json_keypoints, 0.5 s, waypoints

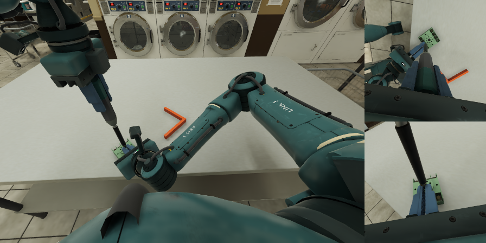R 402 74 61, 76 43 -48, 49 -87 0, 4. L 412 77 252, -1 -2 -100, 95 -32 0, 28. Base. Head -17 46. Camera 106 -24 454, 66 -21 -72, -30 -95 0
{"right": {"points": [310.7, 22.7, 119.3, 396.3, 84.6, 61.1, 407.9, 64.0, 61.2]}, "left": {"points": [413.5, 79.3, 371.6, 435.3, 69.0, 251.6, 389.4, 84.5, 251.7]}, "base": [0.0, 0.0, 0.000], "head": [-0.305, 0.801]}

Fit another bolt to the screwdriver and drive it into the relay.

{"right": {"points": [310.5, 22.7, 118.5, 396.8, 83.2, 60.3, 406.9, 65.4, 60.3]}, "left": {"points": [413.5, 79.1, 364.1, 421.9, 73.4, 244.1, 402.9, 79.8, 244.2]}, "base": [0.1, 0.1, 0.000], "head": [-0.300, 0.800]}
